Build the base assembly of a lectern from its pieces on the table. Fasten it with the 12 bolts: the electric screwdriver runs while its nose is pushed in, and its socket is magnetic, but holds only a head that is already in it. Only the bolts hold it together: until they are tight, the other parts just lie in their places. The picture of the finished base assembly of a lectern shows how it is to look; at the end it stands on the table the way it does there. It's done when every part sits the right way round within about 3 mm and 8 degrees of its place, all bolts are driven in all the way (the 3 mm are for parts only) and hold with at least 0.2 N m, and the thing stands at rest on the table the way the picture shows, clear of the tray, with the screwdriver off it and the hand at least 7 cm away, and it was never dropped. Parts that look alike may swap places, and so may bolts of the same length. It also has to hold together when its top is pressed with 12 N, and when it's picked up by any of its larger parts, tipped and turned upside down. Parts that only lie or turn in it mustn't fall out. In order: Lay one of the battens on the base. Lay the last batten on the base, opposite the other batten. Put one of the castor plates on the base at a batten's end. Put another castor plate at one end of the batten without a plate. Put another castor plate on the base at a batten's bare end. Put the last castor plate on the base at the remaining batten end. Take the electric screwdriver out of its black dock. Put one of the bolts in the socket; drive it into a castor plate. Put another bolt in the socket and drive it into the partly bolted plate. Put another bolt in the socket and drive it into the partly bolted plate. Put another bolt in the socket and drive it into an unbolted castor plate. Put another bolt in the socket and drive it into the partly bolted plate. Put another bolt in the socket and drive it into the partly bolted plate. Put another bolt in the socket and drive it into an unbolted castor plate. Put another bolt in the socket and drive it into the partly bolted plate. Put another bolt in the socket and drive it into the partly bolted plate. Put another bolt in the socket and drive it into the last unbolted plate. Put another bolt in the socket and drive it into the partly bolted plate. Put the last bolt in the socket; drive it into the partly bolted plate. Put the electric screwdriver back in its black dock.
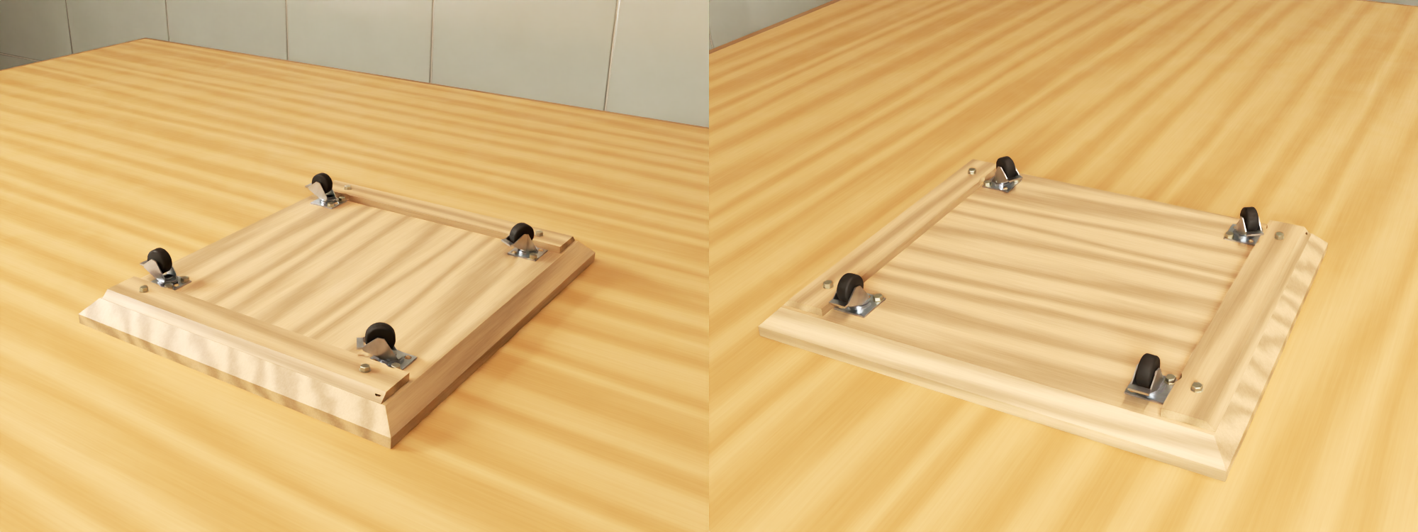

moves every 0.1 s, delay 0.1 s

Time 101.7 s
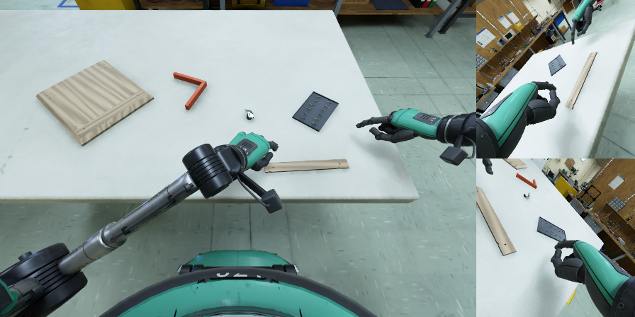C560 R595616325490598515447482583000t532578594i529610622m505541564r490538558l478537555e626530229 L507612307510599514444517419000t532422594i528390622m505460564r490463559l478462554e416596244 E500552

R491505453499504500500 L478515490500496500500
R493504463499504500500e497488474 L482511492500497500500
R496503473500503500500 L487508494500498501500
R498502486 L493504497
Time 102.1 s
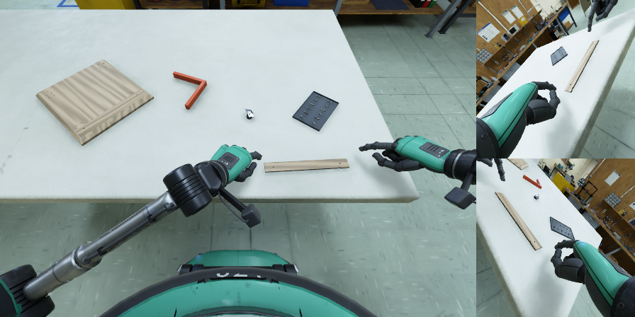C560 R592617308492598515452483586000t532578594i529610622m505541564r490538558l478537555e625523217 L499617303509598515448517416000t532422594i528390622m505460564r490463559l478462554e409594237 E500552

hold
hold
hold
hold
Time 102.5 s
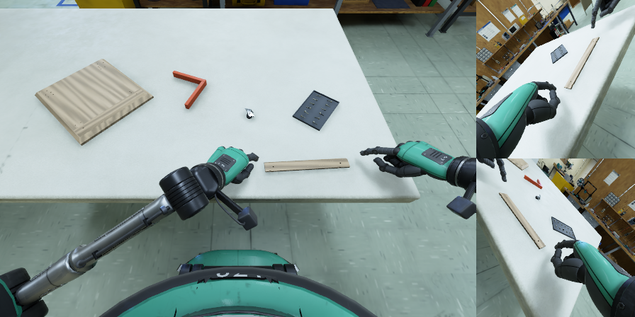C560 R592617307492598515452483586000t532578594i529610622m505541564r490538558l478537555e625523216 L498617303509599514448517416000t532422594i528390622m505460564r490463559l478462554e408593236 E500552

hold
hold
hold
hold
L500500500
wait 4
Re500506496
Re500510493
Re499510493 Le499498500
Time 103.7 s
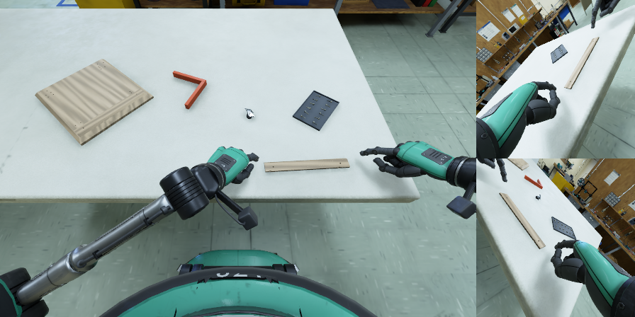C560 R592618308491598515452483586000t532578594i529610622m505541564r490538558l478537555e625526215 L499618303509599514448517416000t532422594i528390622m505460564r490463559l478462554e408593236 E500552

Re499510493
Re498512491
Re498512491
Re497514491
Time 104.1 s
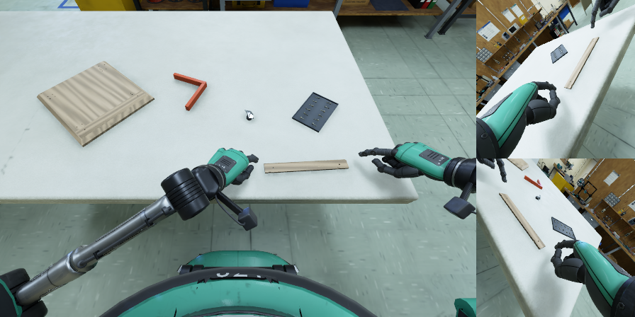C560 R592618307492598515452483586000t532578594i529610622m505541564r490538558l478537555e624530211 L498618303509599514448517416000t532422594i528390622m505460564r490463559l478462554e408593237 E500552

Re497515490 Le500499500
Re496518489
R500497501e496517490 Le500495499
Re494521489
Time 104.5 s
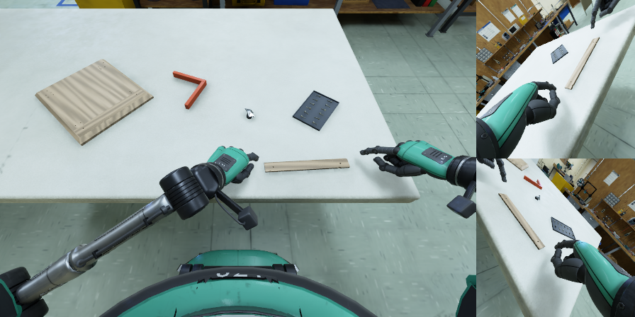C560 R592617307492598515452483586000t532578594i529610622m505541564r490538558l478537555e623537206 L499617303509599514448517416000t532422594i528390622m505460564r490463559l478462554e408593236 E500552

Re494519490
Le500499499
Re498505498
Le499495499
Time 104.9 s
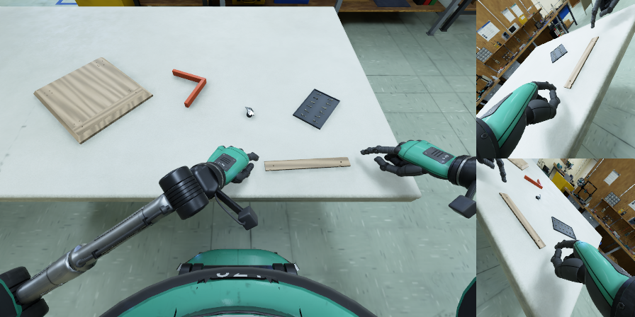C560 R592617307491598515452482586000t532578594i529610622m505541564r490538558l478537555e621542204 L499617303509599515448517416000t532422594i528390622m505460564r490463559l478462554e408593236 E500552

Re499504499
hold
hold
hold
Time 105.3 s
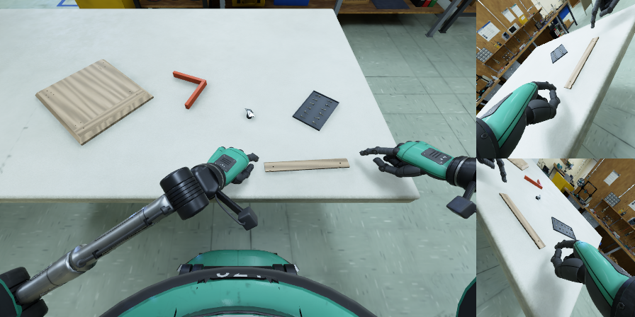C560 R592617307491598515452482586000t532578594i529610622m505541564r490538558l478537555e621542204 L498617303509599514448517416000t532422594i528390622m505460564r490463559l478462554e408593237 E500552

hold
hold
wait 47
R500498500
R500493500
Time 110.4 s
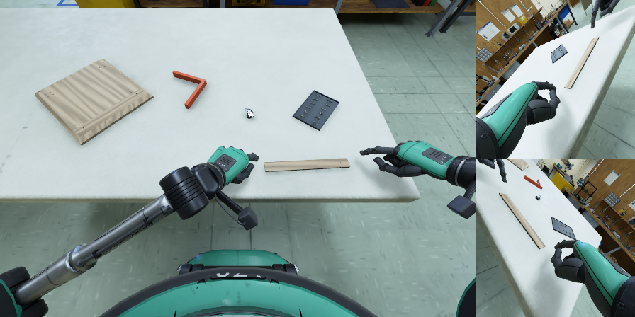C560 R592617307491598515452482586000t532578594i529610622m505541564r490538558l478537555e621542204 L499617303509599514448517416000t532422594i528390622m505460564r490463559l478462554e408593237 E500552

R501486500e500493497
R501477499e501487496
R500472499e501485495 Le500499499
R499472499
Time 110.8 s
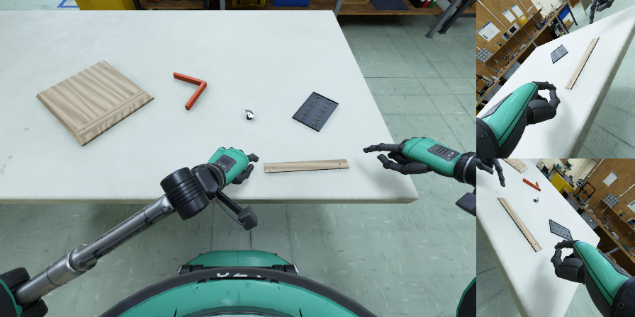C560 R592610307492598515452482586000t532578594i529610622m505541564r490538558l478537555e621538202 L499618303509599514448517416000t532422594i528390622m505460564r490463559l478462554e408593237 E500552

R500471502
R500480500 L500501499
R500486500
R500493500
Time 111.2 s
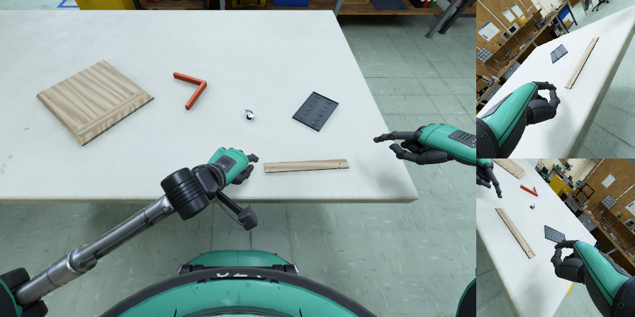C560 R592600308492598515452482586000t532578594i529610622m505541564r490538558l478537555e620537200 L499618303509599514448517416000t532422594i528390622m505460564r490463559l478462554e408593237 E500552

hold
hold
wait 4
R499499500500499500500
R499498501501498499500
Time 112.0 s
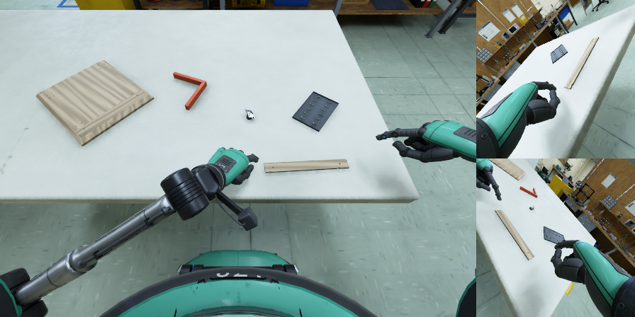C560 R592599308491598515452482586000t532578594i529610622m505541564r490538558l478537555e620537200 L499618303509599514448517416000t532422594i528390622m505460564r490463559l478462554e408593237 E500552

R498497502502497499500e501497503
R497496504503496499500e503493504
R496494505504494499500e503491506 Le500501500
R494494506505493498500e504490508
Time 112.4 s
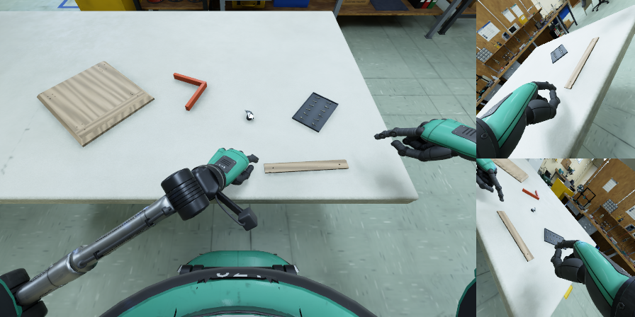C560 R591599310492598518447480582000t532578594i529610622m505541564r490538558l478537555e621536202 L498619304509599515448517416000t532422594i528390622m505460564r490463559l478462554e408594237 E500552

R492494508505492498500e504491509 Le500504501
R491490511507491498500e505487512
R488494511507491498500e505489514 Le500504501
R487490514509491498500e505487515
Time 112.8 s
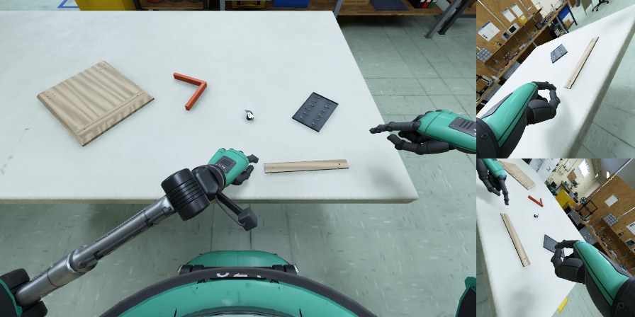C560 R588595313492596526436475573000t532578594i529610622m505541564r490538558l478537555e623531207 L499619304509599514448517416000t532422594i528390622m505460564r490463559l478462554e408594237 E500552

R484493515509490498500e505490518
R482490518511490498500e505490520
R480494519511491499500e504493522 Le500504501
R478494520512492499500e503494523
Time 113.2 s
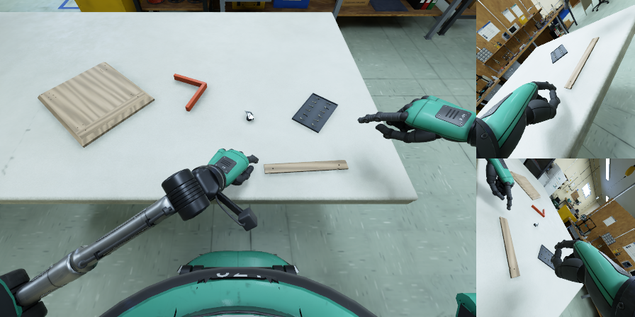C560 R581592321491592539426468559000t532578594i529610622m505541564r490538558l478537555e625527216 L499619304509599515448517416000t532422594i528390622m505460564r490463559l478462554e408594237 E500552

R476498520511493499500e503499524
R476497522512495499500e503501524
R476500521511497498500 Le500499500
R477505519510498498500e501508525
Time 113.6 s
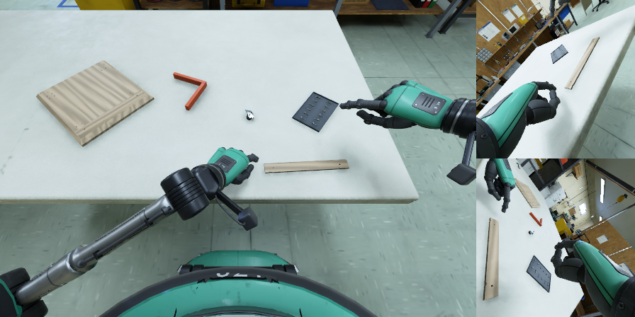C560 R571591331488584552421460546000t532578594i529610622m505541564r490538558l478537555e626528226 L499619304509599515448517416000t532422594i528390622m505460564r490463559l478462554e408594237 E500552

R478509518508499498500 Le500504501
R480510518507502497500
R482518516506504495500
R488512516506506491500e497519516
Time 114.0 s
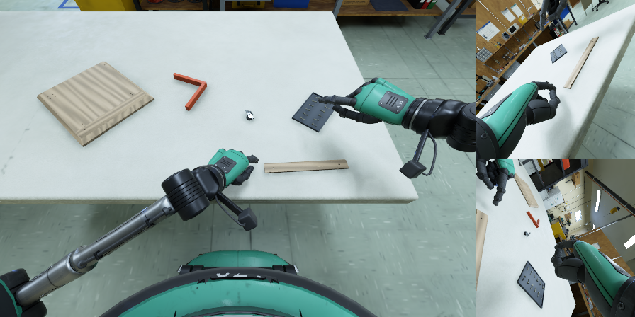C560 R562594338492579561419459542000t532578594i529610622m505541564r490538558l478537555e626533235 L499618303509599514448517416000t532422594i528390622m505460564r490463559l478462554e408593237 E500552

R493514511504508486500e496525511 Le500499500
R500514507501509479500e495528506
R508515505499511471500e493533506
R514525498494512466500e492544505
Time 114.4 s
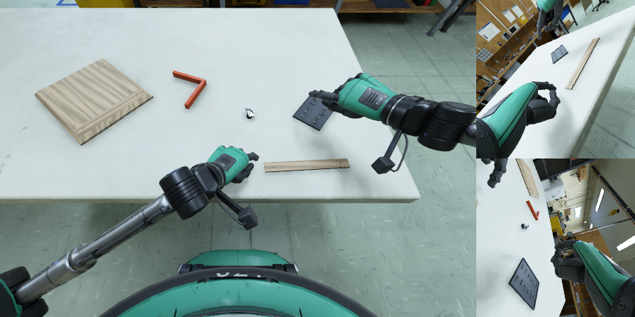C560 R559596344509574567417469546000t532578594i529610622m505541564r490538558l478537555e625540240 L499618304509599515448517416000t532422594i528390622m505460564r490463559l478462554e408593237 E500552

R518513491490510466500e492540500
R513503485488505475500e491532498
R507498484488503487500e490531496
R503501484487503498500e488533492
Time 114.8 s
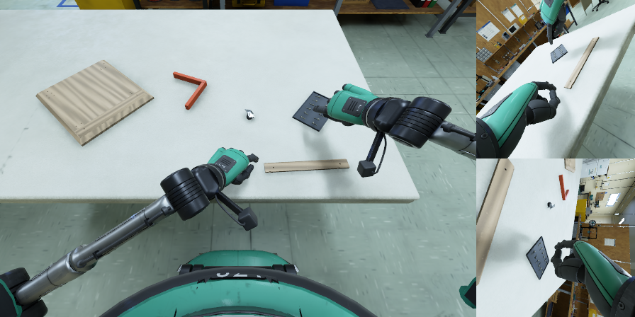C560 R566600339546571554418510556000t532578594i529610622m505541564r490538558l478537555e621555239 L499618303509599514448517416000t532422594i528390622m505460564r490463559l478462554e408593236 E500552

R500505486487504508500e487534488
R501505489489505514500e486532484
R504506489491507517500e486529480
R508506488492508518500e485525477
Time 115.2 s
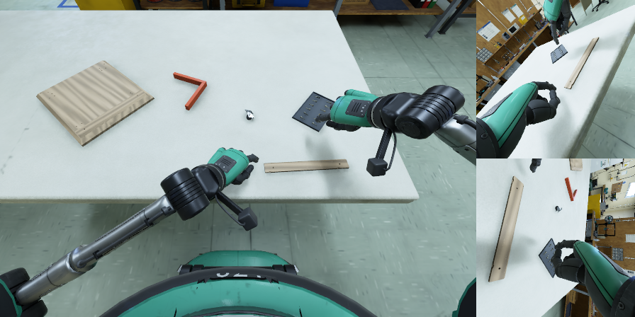C560 R567602332537585537420510559000t532578594i529610622m505541564r490538558l478537555e615568232 L499618303509599514448517416000t532422594i528390622m505460564r490463559l478462554e408593237 E500552

R513506487493509518500e485522475
R517506486494509517500e485518474
R519506484494509515500e486515473
R521505483495509513500e486511474
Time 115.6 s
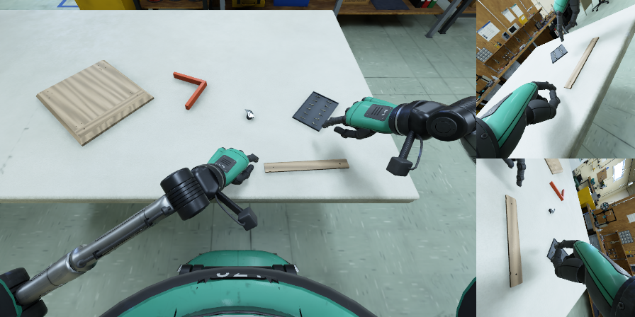C560 R572606326517595525427495568000t532578594i529610622m505541564r490538558l478537555e609576220 L499618303509599514448517416000t532422594i528390622m505460564r490463559l478462554e408593237 E500552

R523505482496509512500
R523505482497509511500
R523504482497508510500e488506478
R522504482497507508500
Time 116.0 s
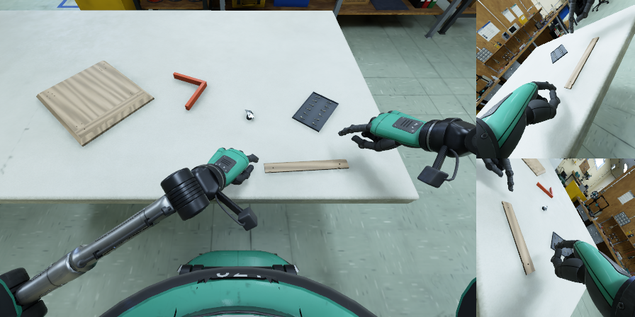C560 R581608318502598519439486578000t532578594i529610622m505541564r490538558l478537555e603579209 L499618303509599514448517416000t532422594i528390622m505460564r490463559l478462554e408593237 E500552

R520503483497507506500
R517502485498506505500
R514502487499505504500
R512501489499504503500
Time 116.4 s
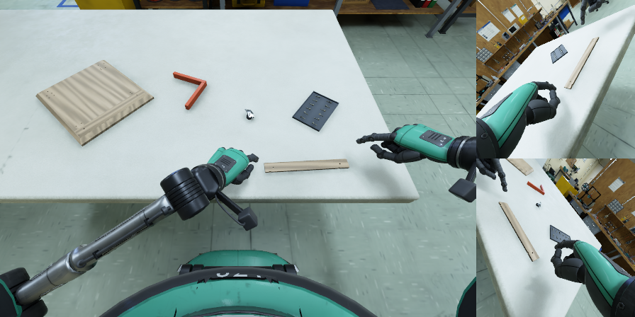C560 R589609311494599516448483584000t532578594i529610622m505541564r490538558l478537555e599580202 L499618303509599514448517416000t532422594i528390622m505460564r490463559l478462554e408593237 E500552

R509500492499503502500
R505500495
R502500498
R500500500500500501500
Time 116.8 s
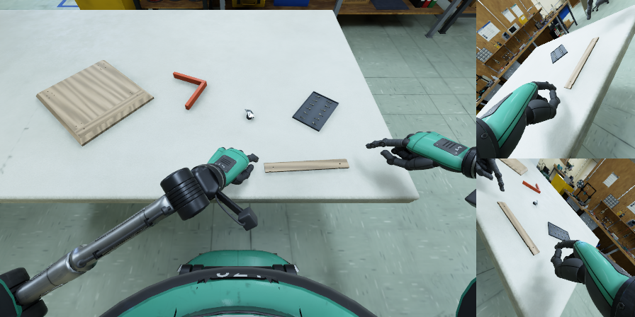C560 R592609308492598515451483586000t532578594i529610622m505541564r490538558l478537555e598580200 L499618303509599514448517416000t532422594i528390622m505460564r490463559l478462554e408593237 E500552

hold
R500500500
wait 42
R499501500500501500500 L500501500
R498505498500504500500 L500503500500502500500
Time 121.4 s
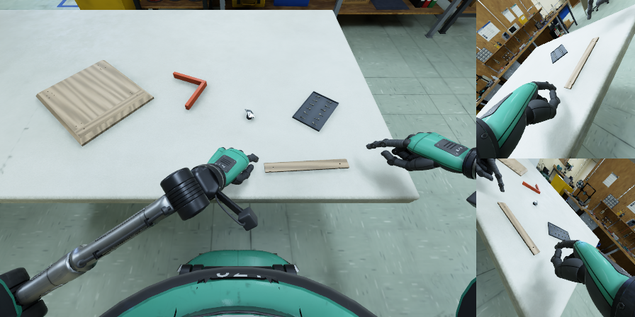C560 R592609308491598515451482586000t532578594i529610622m505541564r490538558l478537555e598580200 L499618303509599515448517416000t532422594i528390622m505460564r490463559l478462554e408593237 E500552

R496509496500507500500 L501506500500505500500
R493514495500510499500 L501509500500508499500
R491518494500512499500 L501512500500509499500
R490519493500513500500 L500511501500507500500
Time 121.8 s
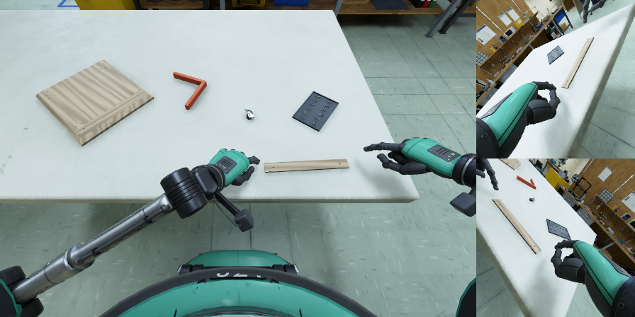C560 R590614306494598516462483591000t532578594i529610622m505541564r490538558l478537555e591582195 L499621303510599514441517421000t532422594i528390622m505460564r490463559l478462554e405591238 E500552

R490519493500513500500 L500508501500504500500
R490518494500512500500 L501505500500502500500
R492516495500510500500 L501504499
R495512497500506500500 L501504499
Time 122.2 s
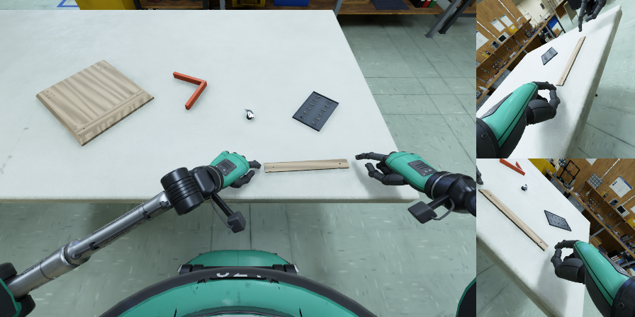C560 R586622303496598517479483596000t532578594i529610622m505541564r490538558l478537555e581585189 L499625303511599513437517425000t532422594i528390622m505460564r490463559l478462554e404591238 E500552

R497509499 L501504499
R499507500500501500500 L501503500
R500505501 L500503501
R500503501
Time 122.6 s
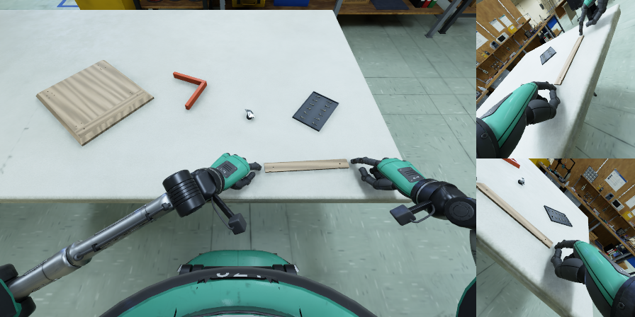C560 R585626303497598517484483597000t532578594i529610621m505541564r490538558l478537555e579585189 L500626303511599513437517425000t532422594i528390622m505460564r490463559l478462554e404591238 E500552

R499502500i499500500 L500502500
L500502500
R500502500 Li501501500
Li501501500
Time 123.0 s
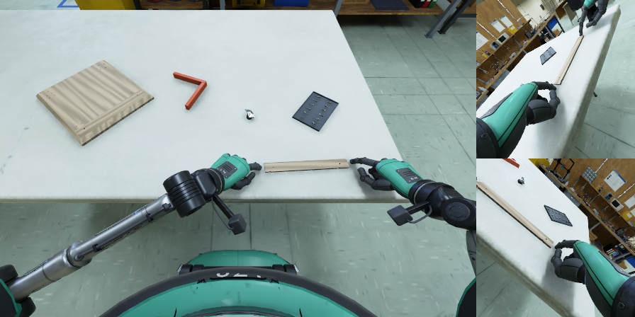C560 R585627303497598518484482597000t532578594i528610621m505541564r490538558l478537555e579585189 L500627303512598513437518425000t532422594i529389621m505460564r490463559l478462554e404591238 E500552

hold
Li500502500
Ri500499500 Li500502501
R500501500
R499500500i501499500 L500499500i500503501
R498500500 L501498500i500503501
R497500500i501498501 L502497501i500503501
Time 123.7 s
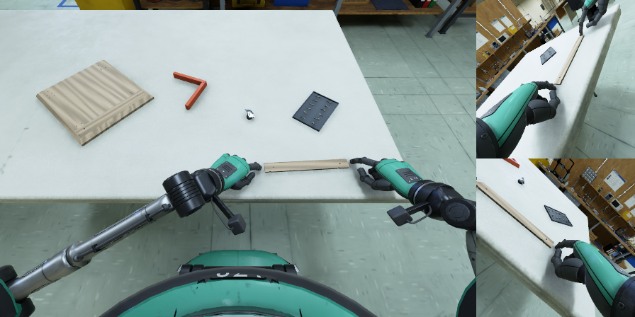C560 R584627303497598518484482597000t532578594i528610621m505541564r490538558l478537555e579585189 L500626303511598513437517425000t532422594i529390621m505460564r490463559l478462554e404591238 E500552

R496501500 L504497501
R496501500 L504499501
R495501500 L504500500i500499500
R495501500 L505500500
